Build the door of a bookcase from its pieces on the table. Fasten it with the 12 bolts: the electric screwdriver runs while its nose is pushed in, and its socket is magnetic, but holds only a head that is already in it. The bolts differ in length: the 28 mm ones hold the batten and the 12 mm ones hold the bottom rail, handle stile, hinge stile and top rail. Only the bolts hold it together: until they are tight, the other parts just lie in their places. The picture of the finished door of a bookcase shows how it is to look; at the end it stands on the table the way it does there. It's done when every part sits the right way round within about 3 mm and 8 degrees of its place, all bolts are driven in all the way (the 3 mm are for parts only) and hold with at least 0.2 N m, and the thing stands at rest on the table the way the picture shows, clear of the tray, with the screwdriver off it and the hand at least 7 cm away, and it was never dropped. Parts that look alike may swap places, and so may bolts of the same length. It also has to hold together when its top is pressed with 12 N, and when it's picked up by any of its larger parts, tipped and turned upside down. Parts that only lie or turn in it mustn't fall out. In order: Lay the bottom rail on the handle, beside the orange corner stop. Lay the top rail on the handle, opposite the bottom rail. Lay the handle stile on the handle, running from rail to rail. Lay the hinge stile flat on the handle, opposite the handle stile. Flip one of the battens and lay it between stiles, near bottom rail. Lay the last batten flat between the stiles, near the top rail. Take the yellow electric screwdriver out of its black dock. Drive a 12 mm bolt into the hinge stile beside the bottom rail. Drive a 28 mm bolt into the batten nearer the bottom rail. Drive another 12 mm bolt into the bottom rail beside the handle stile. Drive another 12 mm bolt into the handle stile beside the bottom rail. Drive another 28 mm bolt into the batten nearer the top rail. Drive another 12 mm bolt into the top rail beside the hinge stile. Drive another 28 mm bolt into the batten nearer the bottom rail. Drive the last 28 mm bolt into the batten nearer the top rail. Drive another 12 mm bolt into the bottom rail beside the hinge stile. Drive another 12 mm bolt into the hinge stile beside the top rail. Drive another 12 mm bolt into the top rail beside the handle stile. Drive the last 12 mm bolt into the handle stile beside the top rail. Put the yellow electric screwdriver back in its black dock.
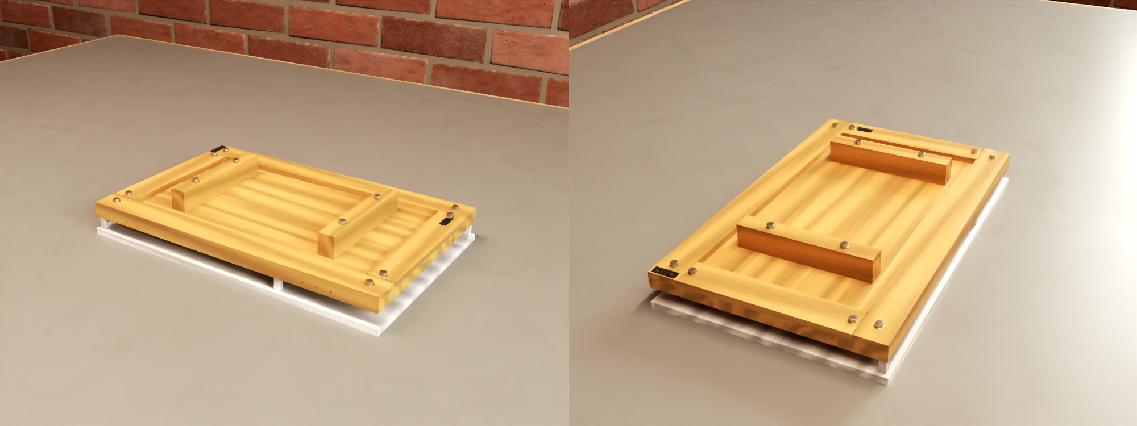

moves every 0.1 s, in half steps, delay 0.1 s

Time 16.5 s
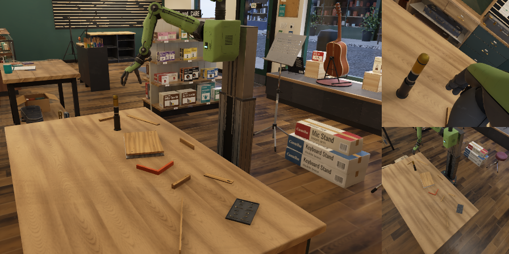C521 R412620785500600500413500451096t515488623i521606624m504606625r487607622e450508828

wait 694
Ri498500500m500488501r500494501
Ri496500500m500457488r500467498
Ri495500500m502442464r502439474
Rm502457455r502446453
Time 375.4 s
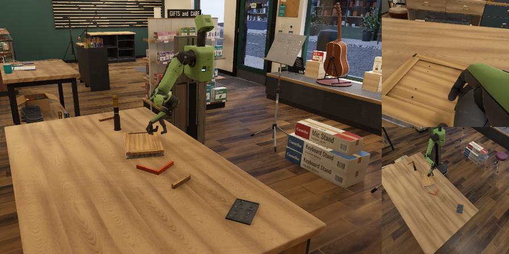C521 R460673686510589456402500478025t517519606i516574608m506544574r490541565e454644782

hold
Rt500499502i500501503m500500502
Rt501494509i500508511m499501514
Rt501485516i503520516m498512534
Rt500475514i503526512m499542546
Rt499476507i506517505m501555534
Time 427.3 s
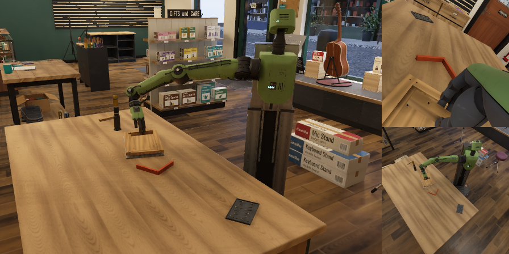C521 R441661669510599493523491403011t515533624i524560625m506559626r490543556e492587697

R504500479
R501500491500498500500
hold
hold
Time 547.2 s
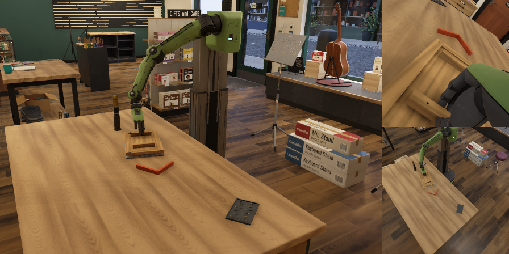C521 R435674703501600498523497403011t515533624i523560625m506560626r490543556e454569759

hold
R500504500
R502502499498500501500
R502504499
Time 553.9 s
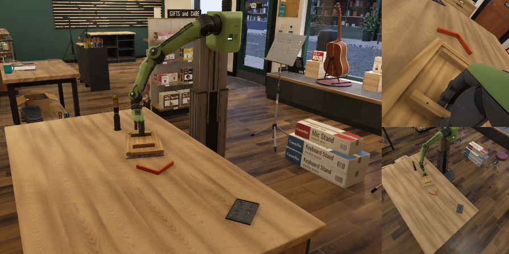C521 R435675703501600497522497403010t515534624i524560626m507559626r490543556e455570759

Rt500495500i500505500m500505500
Rt500490500i500510500m500511500r500498504
Rt500492500i500508500r500497506
Rm500505499r500498508
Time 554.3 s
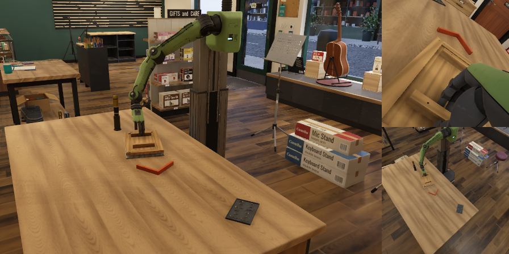C521 R435675703501600497522497403024t515527625i524566625m506566626r490542556e455570759

hold
Rr500500504
hold
hold
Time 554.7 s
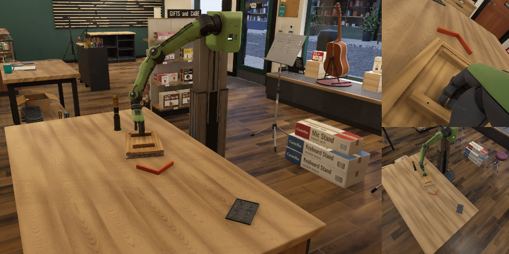C521 R435675703501600497522497403034t515522625i524571625m506571625r490540565e455570759

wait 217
R500496500
R498482501502498495500
R497468499505498491500
R499462498506496489500
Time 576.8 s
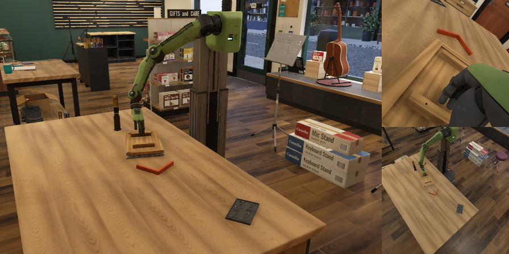C521 R434673703503600498523497403034t515522625i524571625m506571625r490540566e454569759

R502468499507496491500
R501482502504498494500
hold
hold
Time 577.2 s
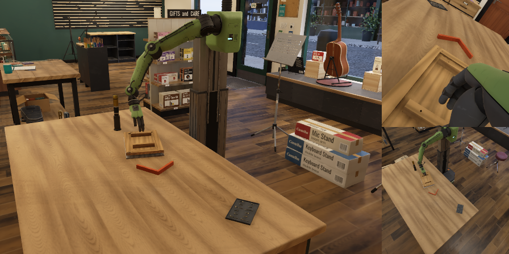C521 R434668703508600502525500403034t515522625i524571625m506571625r490540566e451563757

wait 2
R500498500
R500490500
R500472500e500474500
R502456499e500456500
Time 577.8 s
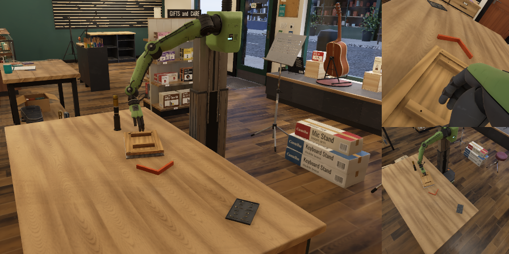C521 R434667703509600502525500403034t515522625i524571625m506571625r490540566e451563757

R503446501e500446500
R503446501e501446502
R501452502e501452502
R501466502
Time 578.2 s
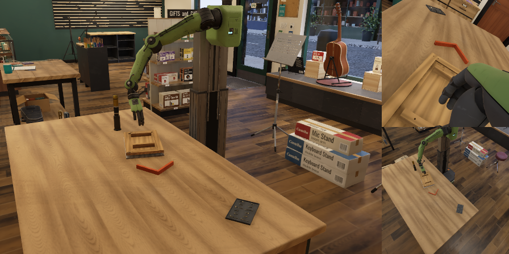C521 R434657703509600502525500403034t515522625i524571625m506571625r490540566e451553756

R501484502
hold
hold
hold
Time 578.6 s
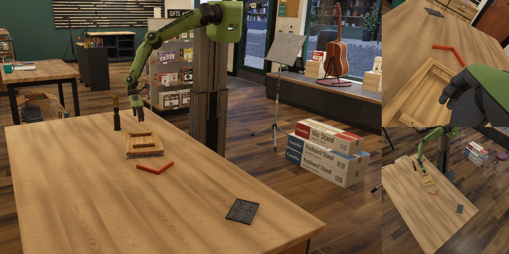C521 R435653703509600502525500403034t515522625i524571625m506571625r490540566e451548757

hold
hold
R501498497
R501494482500500504500
R502488462500498511500
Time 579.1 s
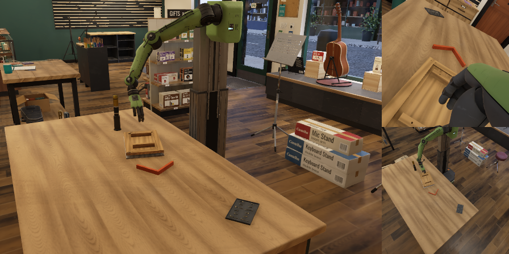C521 R434653703509600502525500403034t515522625i524571625m506571625r490540566e451548757

R504478440501496517500
R507470422499494524500
R514464412499494529500
R521460409498494531500
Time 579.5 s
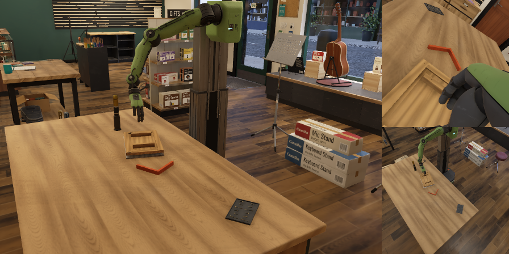C521 R435649692497600502527503404034t515522625i524571625m506571625r490540566e449543750

R528456411495494530500
R533452413493494531500
R539448417492494533500
R543444420490494534500
